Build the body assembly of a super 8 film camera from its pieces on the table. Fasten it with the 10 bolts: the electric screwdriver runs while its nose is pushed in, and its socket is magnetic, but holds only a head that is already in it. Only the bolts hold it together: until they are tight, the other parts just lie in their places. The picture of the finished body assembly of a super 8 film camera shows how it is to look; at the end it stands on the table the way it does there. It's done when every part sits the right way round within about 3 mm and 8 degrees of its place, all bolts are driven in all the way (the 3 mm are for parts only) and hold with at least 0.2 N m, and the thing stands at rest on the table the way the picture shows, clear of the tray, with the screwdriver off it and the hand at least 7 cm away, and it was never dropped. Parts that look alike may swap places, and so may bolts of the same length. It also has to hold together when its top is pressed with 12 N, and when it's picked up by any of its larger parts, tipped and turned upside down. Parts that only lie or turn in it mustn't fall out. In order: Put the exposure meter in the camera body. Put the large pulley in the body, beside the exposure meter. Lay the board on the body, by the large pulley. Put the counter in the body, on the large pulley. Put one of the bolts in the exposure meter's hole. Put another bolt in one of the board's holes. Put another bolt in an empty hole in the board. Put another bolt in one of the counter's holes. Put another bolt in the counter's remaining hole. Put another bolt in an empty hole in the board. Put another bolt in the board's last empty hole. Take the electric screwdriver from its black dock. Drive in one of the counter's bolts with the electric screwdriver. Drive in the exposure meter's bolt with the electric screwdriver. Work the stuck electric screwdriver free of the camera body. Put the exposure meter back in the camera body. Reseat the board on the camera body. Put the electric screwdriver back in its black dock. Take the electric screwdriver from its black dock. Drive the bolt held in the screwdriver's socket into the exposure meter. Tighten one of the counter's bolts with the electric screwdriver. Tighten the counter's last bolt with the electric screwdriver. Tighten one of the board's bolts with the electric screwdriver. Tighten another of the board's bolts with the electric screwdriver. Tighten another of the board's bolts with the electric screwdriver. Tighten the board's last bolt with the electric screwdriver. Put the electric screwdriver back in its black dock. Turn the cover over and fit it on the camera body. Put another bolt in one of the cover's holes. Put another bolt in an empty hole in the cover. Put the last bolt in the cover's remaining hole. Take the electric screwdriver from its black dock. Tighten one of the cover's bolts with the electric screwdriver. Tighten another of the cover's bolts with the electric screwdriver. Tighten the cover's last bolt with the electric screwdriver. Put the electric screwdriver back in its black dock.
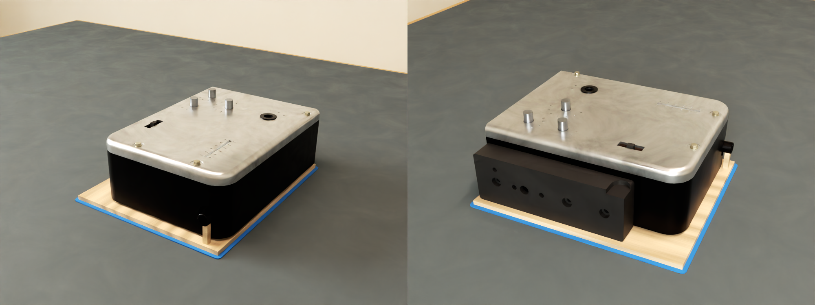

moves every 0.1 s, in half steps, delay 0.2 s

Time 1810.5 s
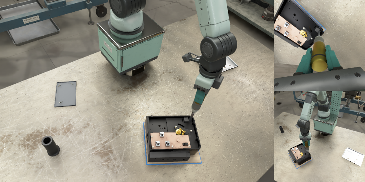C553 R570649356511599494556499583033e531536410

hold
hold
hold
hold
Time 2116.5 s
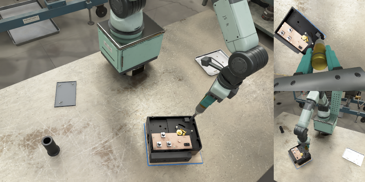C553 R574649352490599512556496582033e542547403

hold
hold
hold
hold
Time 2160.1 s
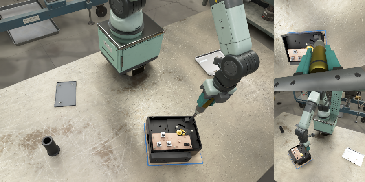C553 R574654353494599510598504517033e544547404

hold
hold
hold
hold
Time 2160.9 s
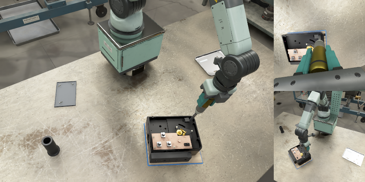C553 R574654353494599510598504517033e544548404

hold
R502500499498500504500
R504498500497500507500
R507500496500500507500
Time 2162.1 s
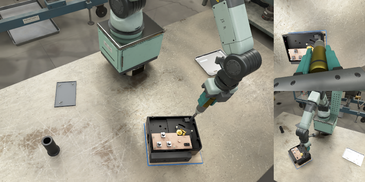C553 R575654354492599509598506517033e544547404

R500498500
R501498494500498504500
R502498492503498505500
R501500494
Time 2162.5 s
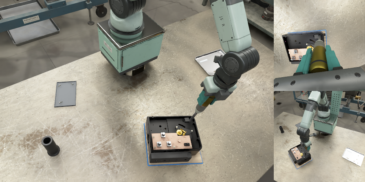C553 R575654355493599507598506517033e544546405

hold
hold
R499498498
hold
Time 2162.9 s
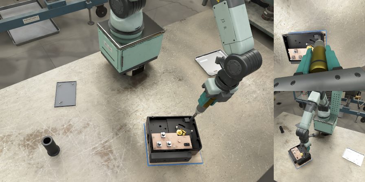C553 R575654354492599509598507517033e544548404

R499500498
R499498498
hold
hold
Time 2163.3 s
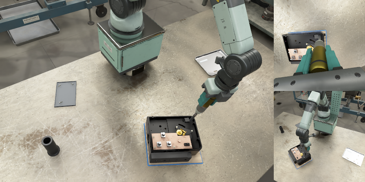C553 R575654354492599509598506517033e544547404

hold
Re498500497
R500498500
R503498501499500506500
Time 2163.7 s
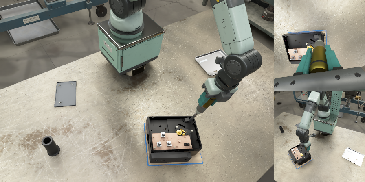C553 R575654354492599509598506517033e544548404

R506498501498500508500
R505500497502500511500
R506500494505500511500
R504500495505500511500
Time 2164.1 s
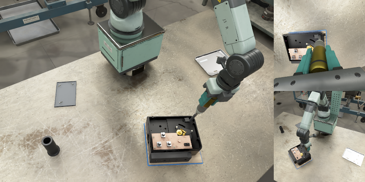C553 R576654354490599509598508517033e545548403

R501502497
R499498503499498506500
R495498508493498504500
R496498509492500503500
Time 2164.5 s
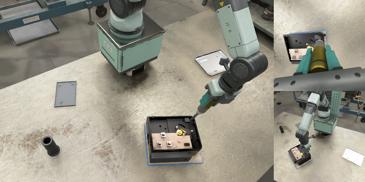C553 R576654353489599511598509517032e545549402

R495498508493500504500
R497498507493498504500
R498498504496498505500
R501498497500498507500
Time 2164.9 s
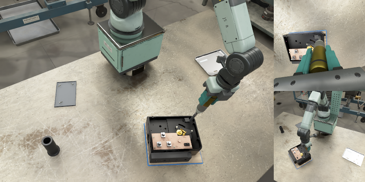C553 R576654355490599507598508516033e544547405

R502500492504500507500
R504500491504500510500
R504500491504500510500
R503500493
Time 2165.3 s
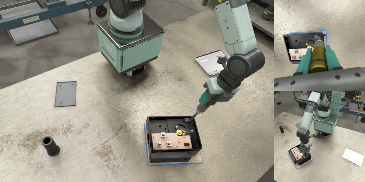C553 R576654354489599510598509517033e545549403

R501500497500498507500
R498500501496498505500
R497500507493500504500
R495496508490500504500
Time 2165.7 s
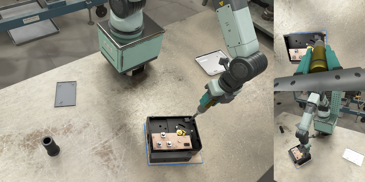C553 R576654353489599511598509517033e545549402

R495496508492498503500
R498498504493498504500
hold
R501500497499500506500
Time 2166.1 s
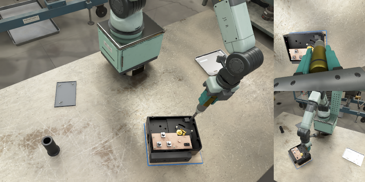C553 R576654355490599508598509517033e544547404

R502500492503500508500
R503500489505500508500
R504500491505500508500
R503500493
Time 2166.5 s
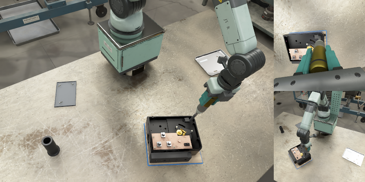C553 R576654354489599510598509517033e545549403

R501500497
R498500501497500507500
R494500506493500504500
R495496508492498503500
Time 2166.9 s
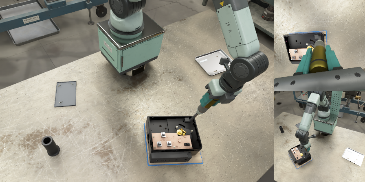C553 R577654353488599512598510517033e546550402

R495496508492498503500
R496496505493500504500
R497498502495500503500
R501500497500500507500
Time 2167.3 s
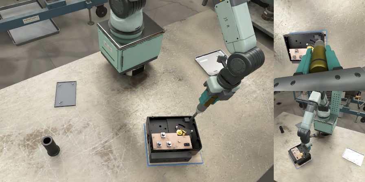C553 R576654355490599508598509517033e545547404

R502500492503500508500
hold
R501500497
hold
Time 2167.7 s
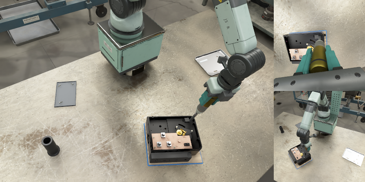C553 R576654354489599510598509516033e545548404

hold
R499498498
hold
hold
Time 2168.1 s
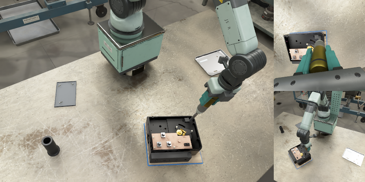C553 R576653354489599509598510517033e545548403

hold
hold
hold
Re500504496
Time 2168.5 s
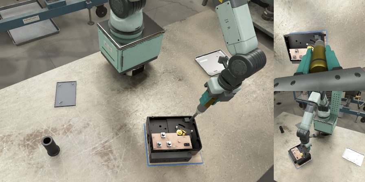C553 R576653354489599509598509517033e545548403

hold
R499498498
R502498499
R503498498
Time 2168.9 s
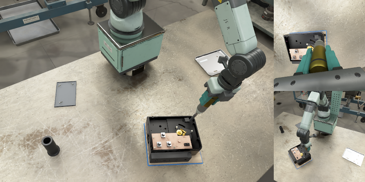C553 R576653354489599509598510517033e544548403

R504498495500498507500
R503500493501498506500
R504500495501500506500
R502500499497500507500
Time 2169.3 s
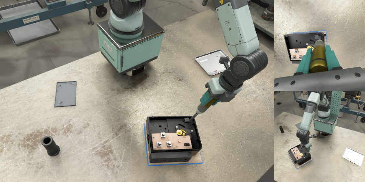C553 R577653354488599511598510517033e545549402

R499498506492500503500
R495498508491500501500
R495496508489500502500
R497496507
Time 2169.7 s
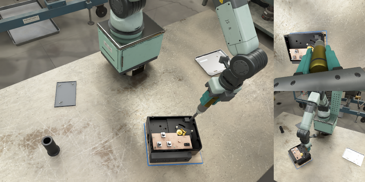C553 R576653354488599509598510516033e545549402

R499498503493498504500
R500498500496498505500
R503500493501500506500
R504500491504500507500
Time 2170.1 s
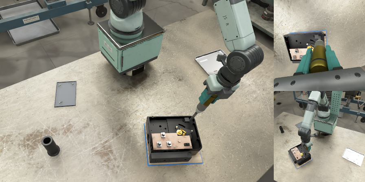C553 R576653355489599506598510517033e544546405

R505502490505500508500
R503502493503500508500
R504500495501500506500
R499500498498498504500
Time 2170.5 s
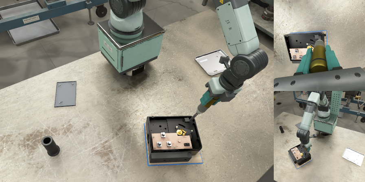C553 R577653354487599511598511517033e545549402

R498500504493498504500
R495500508489500502500
R495496508489500502500
R497496507491500501500
